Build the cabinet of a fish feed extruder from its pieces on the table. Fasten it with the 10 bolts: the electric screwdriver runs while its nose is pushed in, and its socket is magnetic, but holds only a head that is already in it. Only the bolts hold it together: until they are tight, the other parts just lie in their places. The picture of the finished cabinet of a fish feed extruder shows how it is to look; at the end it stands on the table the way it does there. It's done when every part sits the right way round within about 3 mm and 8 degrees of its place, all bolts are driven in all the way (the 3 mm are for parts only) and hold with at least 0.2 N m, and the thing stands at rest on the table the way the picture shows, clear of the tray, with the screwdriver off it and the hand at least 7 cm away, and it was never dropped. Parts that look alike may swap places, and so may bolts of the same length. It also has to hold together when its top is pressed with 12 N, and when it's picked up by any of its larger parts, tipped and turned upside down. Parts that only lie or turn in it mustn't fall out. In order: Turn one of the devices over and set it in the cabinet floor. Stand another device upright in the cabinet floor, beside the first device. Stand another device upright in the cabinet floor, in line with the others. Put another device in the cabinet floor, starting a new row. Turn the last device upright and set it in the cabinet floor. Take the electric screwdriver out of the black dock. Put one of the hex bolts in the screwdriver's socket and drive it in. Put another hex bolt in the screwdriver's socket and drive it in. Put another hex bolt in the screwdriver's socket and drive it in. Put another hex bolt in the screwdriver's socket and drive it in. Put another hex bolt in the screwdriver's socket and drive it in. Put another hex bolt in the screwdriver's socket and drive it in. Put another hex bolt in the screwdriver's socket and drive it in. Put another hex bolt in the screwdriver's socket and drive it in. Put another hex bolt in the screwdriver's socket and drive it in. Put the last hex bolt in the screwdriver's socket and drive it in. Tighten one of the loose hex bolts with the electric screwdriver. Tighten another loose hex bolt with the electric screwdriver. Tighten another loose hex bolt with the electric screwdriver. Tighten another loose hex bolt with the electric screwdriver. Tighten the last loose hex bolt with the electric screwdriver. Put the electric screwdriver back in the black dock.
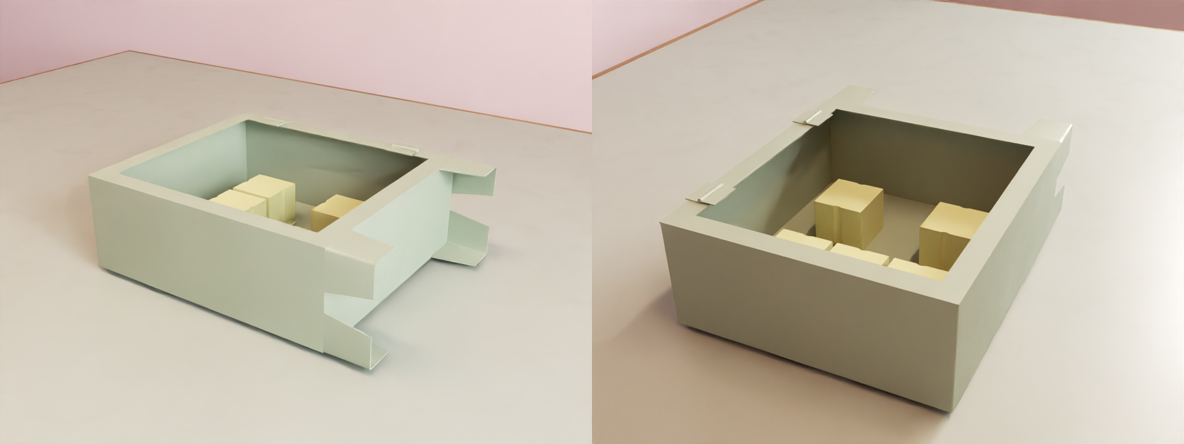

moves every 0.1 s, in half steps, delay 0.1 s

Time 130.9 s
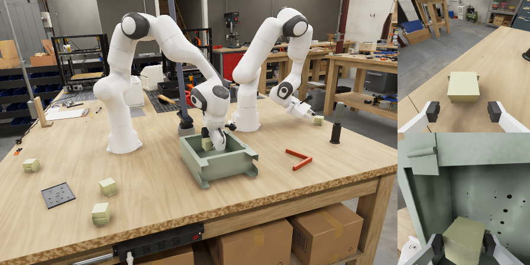C522 R512626528486591540529542414055e445498555 L671635623574544450444500417068e621501608

R500538497
R497544500
R498534501
R499524498
R499516498
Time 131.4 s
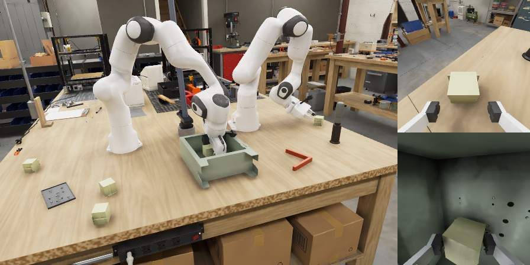C522 R512634528487591540529542414055e449502553 L670635623574544450444500417068e621501608

R500510500
R503504500
R501502502
R500502503
hold
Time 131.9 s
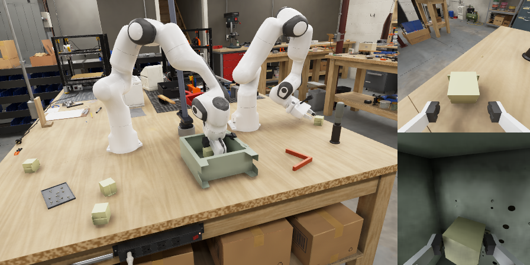C522 R512637528487591540529542414055e451504552 L671635623574544450444500417068e621501608

R498502501
hold
R500502500
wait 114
R500502500500500500490
L503502497
L508504494
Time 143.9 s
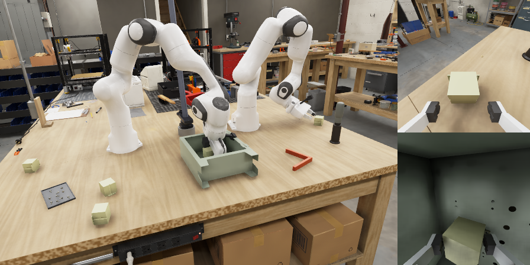C522 R512637528487591540529542414055e451504552 L671635623574544450444500417068e621501608

L515508490
L521510488
L525512486
L524510485
L519508489
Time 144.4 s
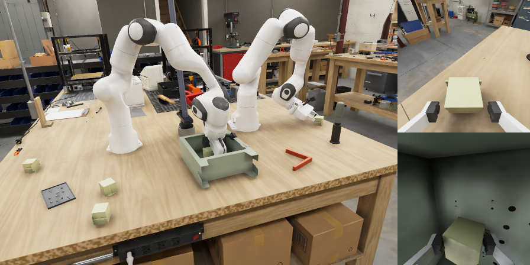C522 R512637528487591540529542414054e451504552 L675637621574544449444500417068e623503605

L513506491
L506506495
hold
hold
R500504500503500500514 L500498500500500500460
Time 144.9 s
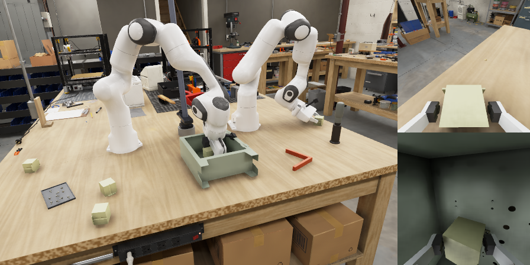C522 R512637528487591540529542414054e451504552 L678639618574544450444500417068e625505604

R500504500503500500511 L500498500500500500460
L500500500500500500460
R500502503500500500500 L500500500500500500460
R500498500 L500500500500500500460
L501500502500500500490
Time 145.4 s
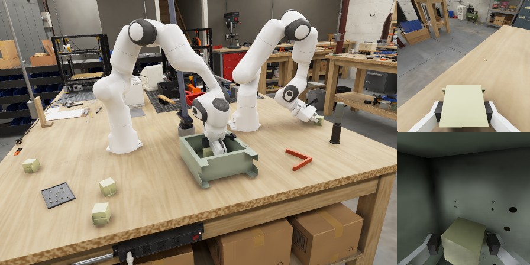C522 R512638528487591540529542414065e451504552 L678639618574544450444500417048e624505604

L500500500500500500490
L500500500500500500490
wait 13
L500496500
L500488500
L501478502504500502500
L501470502511502504500
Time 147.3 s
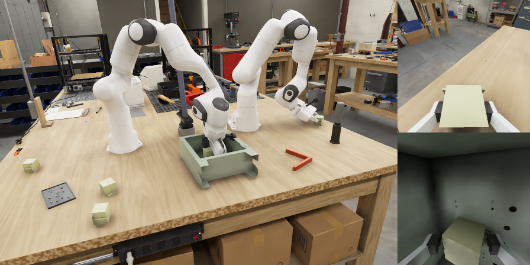C522 R512637528487591540529542414065e451504552 L678638618574544449444500417048e623504604

L502474499519508507500
L502488499530514514500
L502500499537518519500
L502504499539520522500
L500504500541522523500
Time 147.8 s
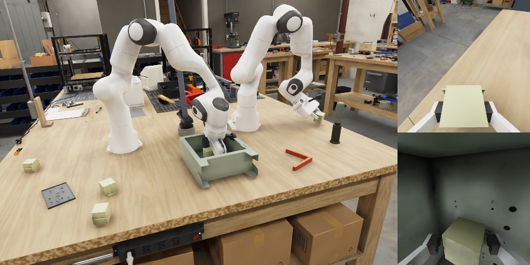C522 R512637528487591540529542414065e451504552 L678633619565560454436511424048e614496604

L500504500541524523500
L501502502539526522500
L503502500537530519500
L501502502533534511500
L500502500528540502500
